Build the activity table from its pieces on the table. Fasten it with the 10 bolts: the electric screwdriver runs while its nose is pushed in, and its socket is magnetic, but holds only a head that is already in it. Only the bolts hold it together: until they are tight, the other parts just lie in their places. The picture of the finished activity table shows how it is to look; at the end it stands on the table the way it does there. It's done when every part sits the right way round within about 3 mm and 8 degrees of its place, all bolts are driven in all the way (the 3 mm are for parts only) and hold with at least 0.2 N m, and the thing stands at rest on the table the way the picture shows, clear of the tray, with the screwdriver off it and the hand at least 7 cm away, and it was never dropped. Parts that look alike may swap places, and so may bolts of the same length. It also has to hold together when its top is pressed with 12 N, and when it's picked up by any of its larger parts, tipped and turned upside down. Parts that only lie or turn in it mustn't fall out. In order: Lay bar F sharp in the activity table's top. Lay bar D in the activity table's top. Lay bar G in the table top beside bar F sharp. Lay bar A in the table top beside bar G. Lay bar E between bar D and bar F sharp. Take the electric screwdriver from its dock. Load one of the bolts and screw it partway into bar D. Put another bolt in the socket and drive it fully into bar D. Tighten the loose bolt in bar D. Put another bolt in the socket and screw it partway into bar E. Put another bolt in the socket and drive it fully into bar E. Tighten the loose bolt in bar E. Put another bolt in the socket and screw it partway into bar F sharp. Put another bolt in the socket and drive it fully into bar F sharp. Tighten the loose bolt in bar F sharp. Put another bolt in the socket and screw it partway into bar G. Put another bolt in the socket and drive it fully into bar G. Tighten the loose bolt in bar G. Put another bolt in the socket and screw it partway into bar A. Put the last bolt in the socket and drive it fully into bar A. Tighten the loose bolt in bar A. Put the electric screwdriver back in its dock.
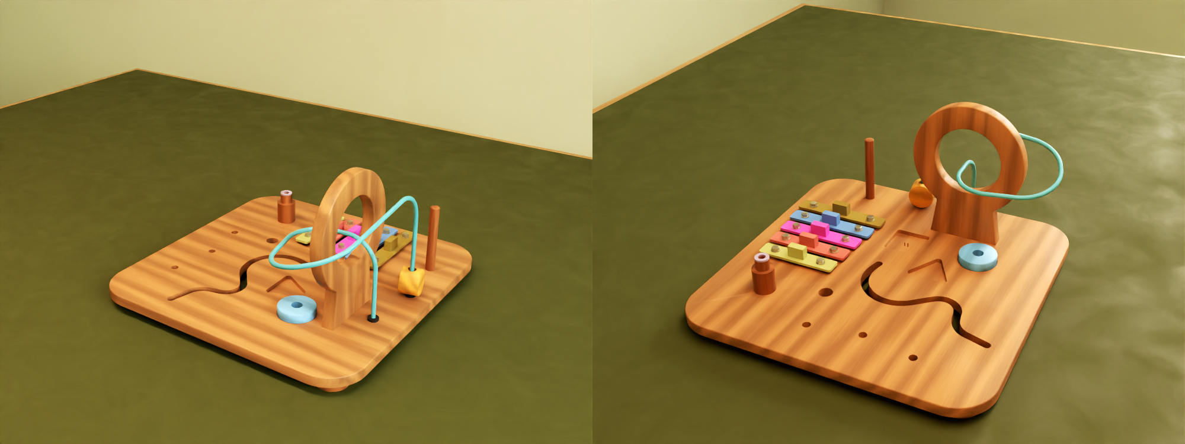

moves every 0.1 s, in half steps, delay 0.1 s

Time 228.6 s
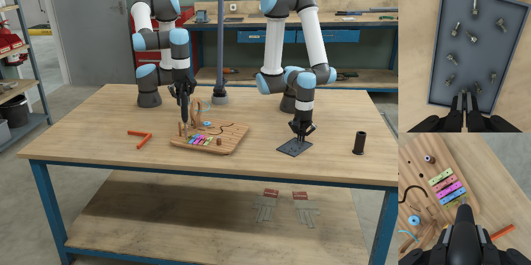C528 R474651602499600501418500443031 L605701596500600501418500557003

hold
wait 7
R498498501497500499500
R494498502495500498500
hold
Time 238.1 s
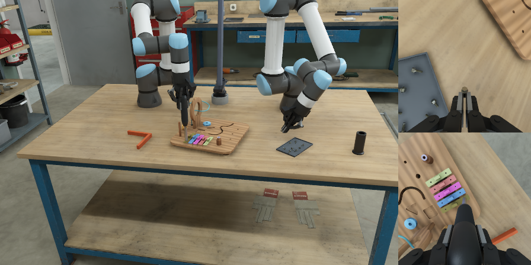C528 R474655602500600500418500443031 L585690601452586520470463588003

L443488514489534557500
L444488516488532560500
L444486516486528560500
L444486516483524559500
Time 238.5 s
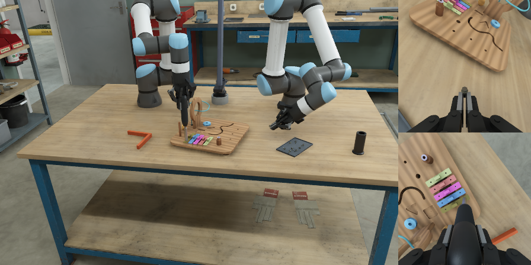C528 R474655602500600500418500443031 L573687605428563530509466593003

L448488515482520556500
L454490513484516550500
R500502500 L461490510487510541500
R500500500 L467492510489506529500
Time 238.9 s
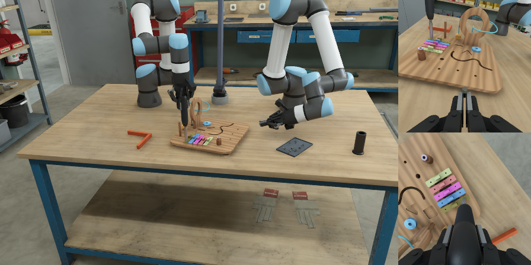C528 R474655602500600500418500443031 L561684608414535536534487593003

R501498502 L474494510492504520500
R500498500 L476494509497502514500
R500498500 L479494507499502509500
L485496505
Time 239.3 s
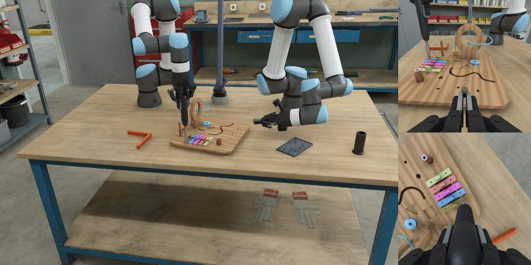C528 R474655602500600499418499443031 L555682610410523538538498592003

hold
hold
hold
hold
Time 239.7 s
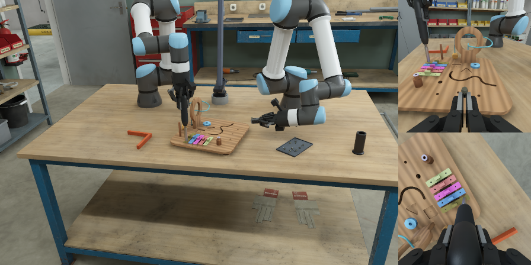C528 R473655602500600499418500443031 L553681610410521538539499592003

hold
hold
hold
hold
